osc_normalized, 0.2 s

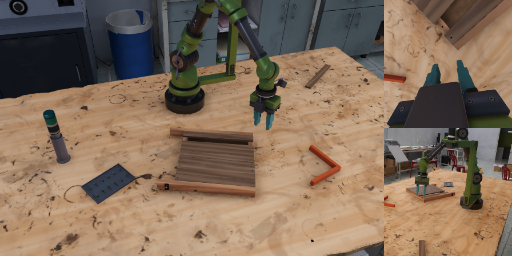R 312 205 76, 3 5 -100, -84 -55 -6, 37. Camera 1163 -335 857, -74 23 -64, 30 95 0

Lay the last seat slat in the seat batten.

[-0.116, 0.173, 0.002, 0.003, -0.019, 0.347, 0.01]
